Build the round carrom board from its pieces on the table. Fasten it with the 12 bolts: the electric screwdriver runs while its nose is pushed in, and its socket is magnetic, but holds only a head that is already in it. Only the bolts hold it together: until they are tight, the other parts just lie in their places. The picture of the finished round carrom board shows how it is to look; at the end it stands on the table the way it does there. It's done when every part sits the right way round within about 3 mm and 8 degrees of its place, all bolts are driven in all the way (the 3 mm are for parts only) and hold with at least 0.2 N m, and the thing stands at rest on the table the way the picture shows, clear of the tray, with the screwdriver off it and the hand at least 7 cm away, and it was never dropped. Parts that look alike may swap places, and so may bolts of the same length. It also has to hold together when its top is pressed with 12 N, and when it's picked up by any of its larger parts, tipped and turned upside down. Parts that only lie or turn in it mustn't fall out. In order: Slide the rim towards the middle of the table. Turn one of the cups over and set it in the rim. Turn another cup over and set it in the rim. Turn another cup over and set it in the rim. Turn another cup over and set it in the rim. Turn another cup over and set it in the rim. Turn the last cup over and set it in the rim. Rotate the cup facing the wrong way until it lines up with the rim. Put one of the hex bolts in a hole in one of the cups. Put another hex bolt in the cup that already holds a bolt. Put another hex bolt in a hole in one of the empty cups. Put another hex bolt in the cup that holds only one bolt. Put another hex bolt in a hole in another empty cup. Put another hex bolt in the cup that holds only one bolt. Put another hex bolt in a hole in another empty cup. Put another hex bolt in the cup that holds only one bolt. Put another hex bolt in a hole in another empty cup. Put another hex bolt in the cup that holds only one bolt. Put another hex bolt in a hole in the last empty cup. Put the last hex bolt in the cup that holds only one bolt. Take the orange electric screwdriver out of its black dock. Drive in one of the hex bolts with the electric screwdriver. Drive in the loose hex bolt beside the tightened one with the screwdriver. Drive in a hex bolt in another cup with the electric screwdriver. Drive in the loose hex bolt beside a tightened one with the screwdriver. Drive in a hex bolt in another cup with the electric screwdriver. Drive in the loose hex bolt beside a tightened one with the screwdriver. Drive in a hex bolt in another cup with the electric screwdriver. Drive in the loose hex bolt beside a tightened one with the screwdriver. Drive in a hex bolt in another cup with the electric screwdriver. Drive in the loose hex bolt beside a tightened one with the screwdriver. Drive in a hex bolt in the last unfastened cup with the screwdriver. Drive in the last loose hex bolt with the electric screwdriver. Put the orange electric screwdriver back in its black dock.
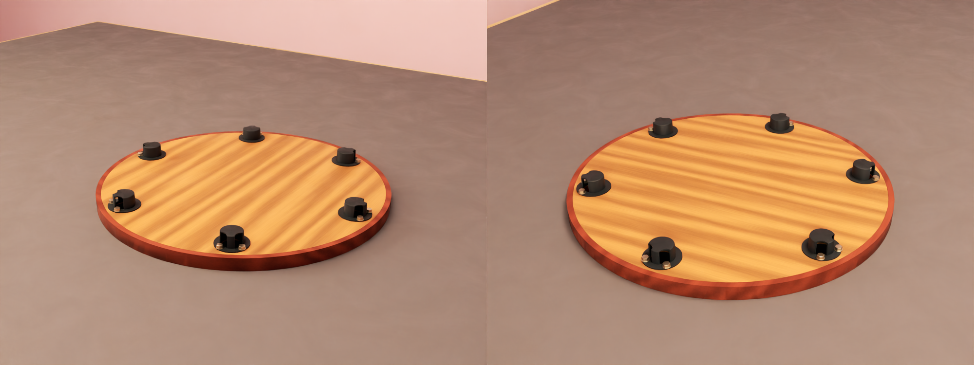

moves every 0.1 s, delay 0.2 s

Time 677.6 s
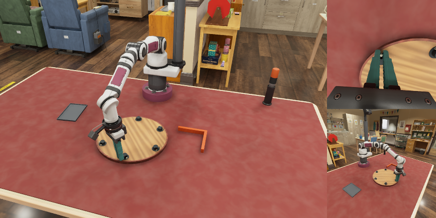C533 R461679435508600502440504580006

hold
hold
hold
hold
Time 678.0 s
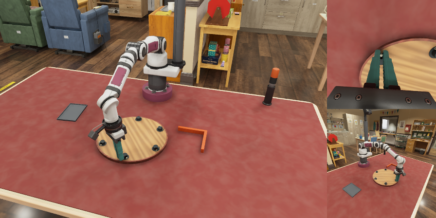C533 R461679435508600501440504580006

hold
hold
hold
hold
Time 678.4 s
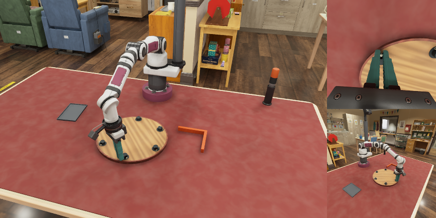C533 R461679435508600501440504580006

hold
hold
hold
R500501499
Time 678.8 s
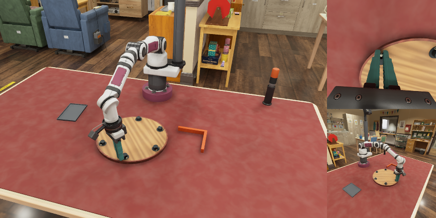C533 R461679435508600501440504580006

hold
R500501499
hold
R501501500
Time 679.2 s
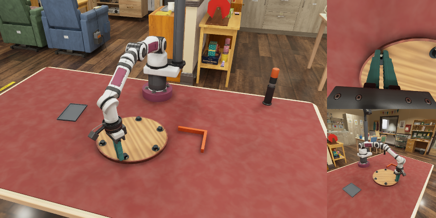C533 R461679435508600502440504580006

R501501501
R500501501
R498501501
hold
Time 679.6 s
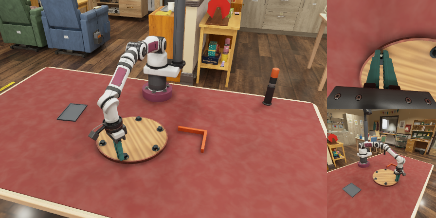C533 R462679435508600501440504580006

R500501500
hold
hold
hold
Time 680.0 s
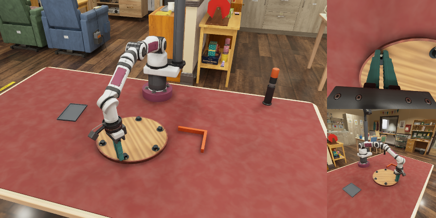C533 R461679435508600501440504580006

hold
hold
hold
hold
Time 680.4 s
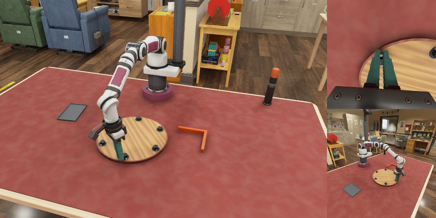C533 R461679435508600501440504580006

R500500500500500500514
R500500500500500500506
hold
hold
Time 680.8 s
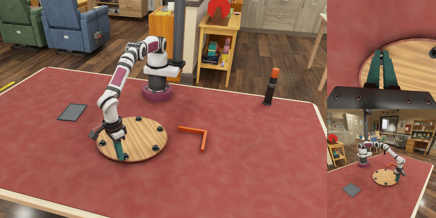C533 R461679435508600501440504580012

hold
hold
hold
hold
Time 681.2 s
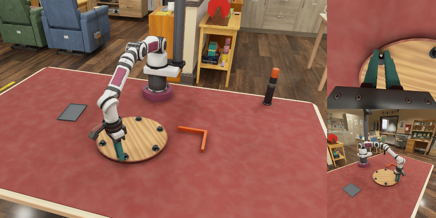C533 R461679435508600501440504580012

hold
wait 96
R499498499
R499494498
R500486499
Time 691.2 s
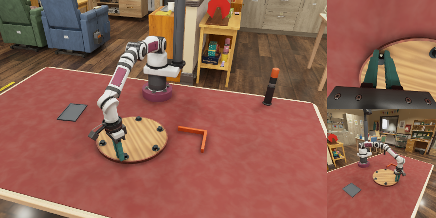C533 R461679435508600501440504580012

R501477500
R507470505501503499500
R515467510503507498507
R525466517505511498500
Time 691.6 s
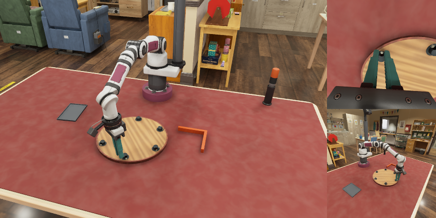C533 R461672435508600501440504580012

R534465522507514498511
R538464525509516497500
R539464526510517497505
R540465528510517497500
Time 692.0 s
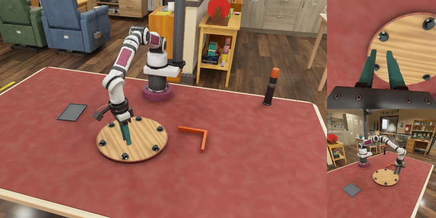C533 R473658441511599506454500589023

R541466529510517498504
R541466528511517498500
R541465528511517499504
R541465527511517499500
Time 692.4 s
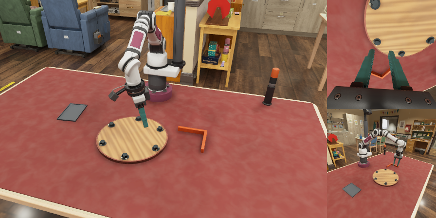C533 R490643452517598514477490597032

R542466527511517499505
R541474527511517499500
R541483528512516500504
R540492529512516500500
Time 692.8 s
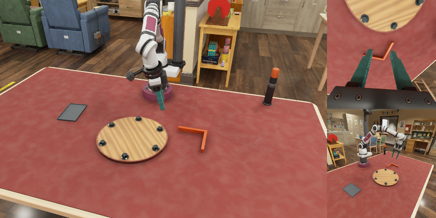C533 R507629462522595523501477597041

R541497528512516500505
R541500527512516501500
R541500527512516501504
R540500526512516502500
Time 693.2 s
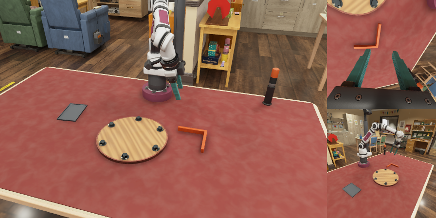C533 R524626473527591531523462590050

R540500526512516502508
R540500526513515502500
R539499526513515502500
R539499526513515503500
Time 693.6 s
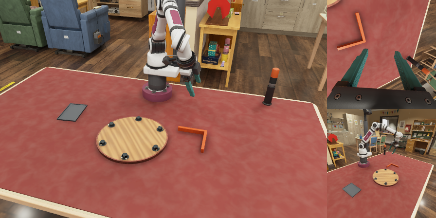C533 R540626483532586539543450575062

R540499526513515504500
R541499527513514504500
R541498527513514504500
R541498526513514504500
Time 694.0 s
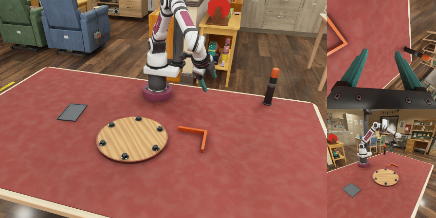C533 R557626493536581547560441555062

R540500525513514504500
R539500525513514505500
R539499526514513505500
R540498526514513505500
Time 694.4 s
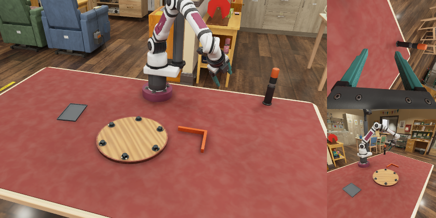C533 R571626502540575552571438534062

R540498526514513506500
R540498526514512506500
R540499526514512506500
R541499526515512507500
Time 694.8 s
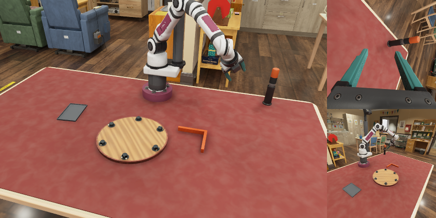C533 R590625514544567559581442506062

R542499525515512507500
R541500524515511507500
R540500525515511507500
R540499527515511507500
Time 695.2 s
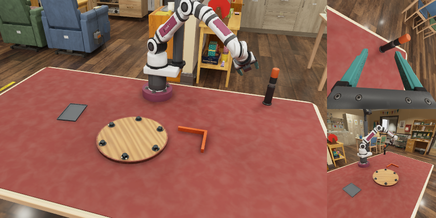C533 R607625524548560565586452482062

R540499528515511507500
R539499527515510508500
R539499526515509508500
R540499526515509508500
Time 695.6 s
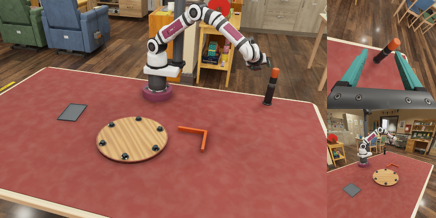C533 R623625535551551569586467461062

R540500525515509508500
R537504522514508508500
R532509520513507507500
R523517515509505505500
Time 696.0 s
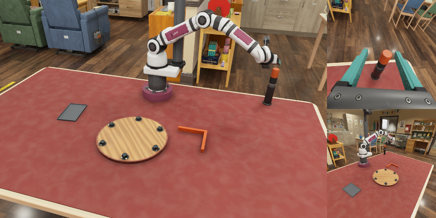C533 R639625545553543573584488447062

R514526508505504502500
R507532503
R503535501501501500500
R501533500
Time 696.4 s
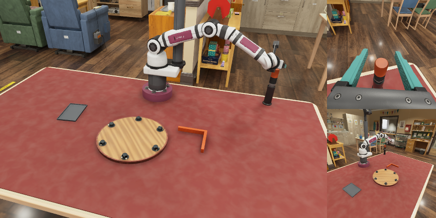C533 R647633550555538575581499441062

R500530499
R500524499
R500517499
R500509500
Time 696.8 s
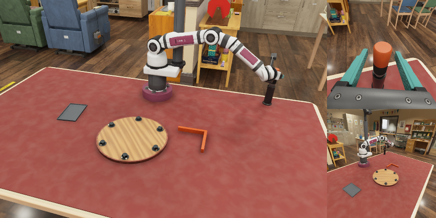C533 R648646550555537575581500441062

R500504500
hold
hold
hold
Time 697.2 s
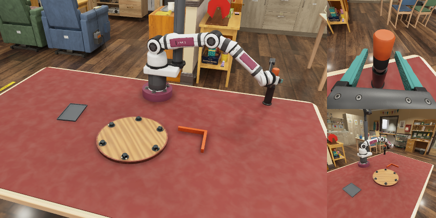C533 R648649550555537575581499441062

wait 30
R500500500500500500460
R500500500500500500460
R500500500500500500460
R500500500500500500460
R500500500500500500460
R500500500500500500490
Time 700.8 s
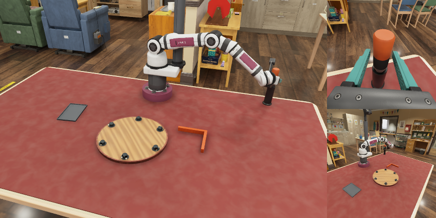C533 R648649550555537575581499441044

R500500500500500500490
R500500500500500500490
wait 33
R500499500
R500496500
R500489500
R500480500
R500473500
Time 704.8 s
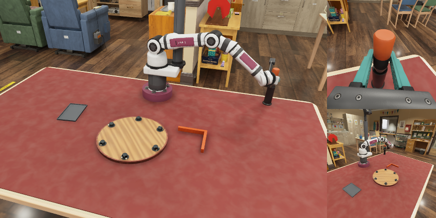C533 R648649550555537575581500441035

R500469500
R500468499
R500468499
R500468499
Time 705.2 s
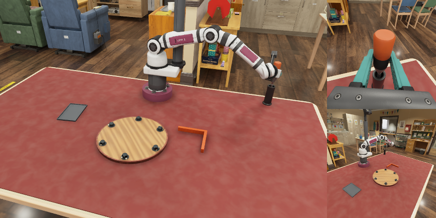C533 R648638550555538575581499441035

R500468499
R497468497500501500500
R492469495500502500500
R484475491501503500500
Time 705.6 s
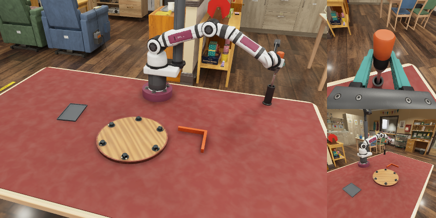C533 R648625550555538575581500441035

R473482486501504500500
R464489482500506500500
R459494479500506500500
R456498478500506501500
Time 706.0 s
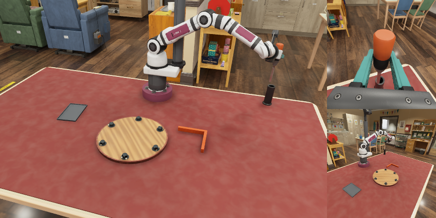C533 R639615545560537571577499436035

R456500478500506501500
R456501478500507501500
R456500479500507501500
R456500478500507501500
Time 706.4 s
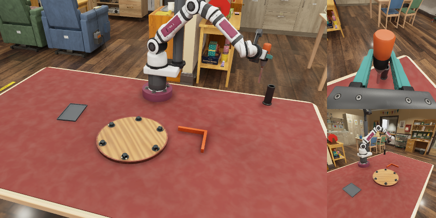C533 R621614536567537564569499428035

R457501476500506501500
R457502476500506500500
R457502476499507500500
R457501476500507501500
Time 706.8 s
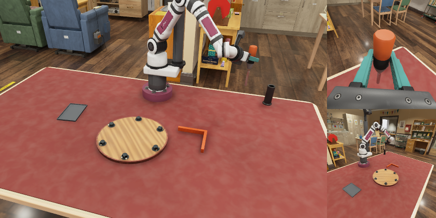C533 R603614527574537556561500421035

R456501475500507501500
R455500476500507501500
R455500477500507500500
R455500477500507500500
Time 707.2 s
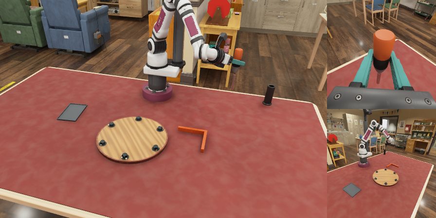C533 R584614518580537548552499414035

R456500476500507501500
R456500475500507501500
R456500475500508500500
R456503476500508500500
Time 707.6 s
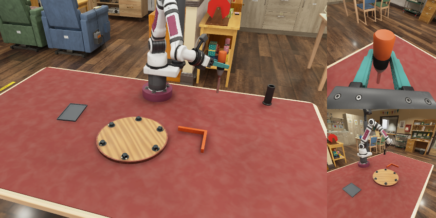C533 R565614508584537539542499409034

R456507477500507501500
R456514477500507501500
R455523477500508500500
R455529477500508500500
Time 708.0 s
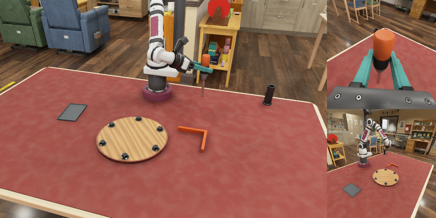C533 R547616499588537529532499405034

R456531477500508501500
R457532476500508501500
R458533476500507501500
R461531478500507501500
